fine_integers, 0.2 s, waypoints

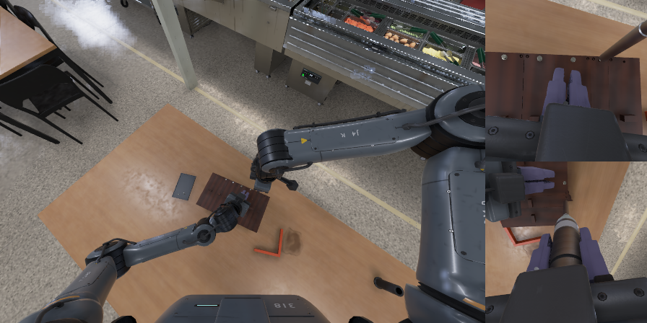R 369 -71 336, 0 0 -100, 96 -27 0, 34. L 356 -10 184, 55 -33 -77, -52 -85 0, 8. Base. Head 0 68. Camera 217 0 940, 38 0 -93, 0 -100 0
36946,-7134,33579,24987,19016,-38,3359,35568,-1017,18430,26868,-7627,9745,766,0,0,0,11,11862

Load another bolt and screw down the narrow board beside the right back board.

36942,-7083,33525,24990,19014,-29,0,35596,-1022,18440,26866,-7628,9750,883,0,0,0,9,11862
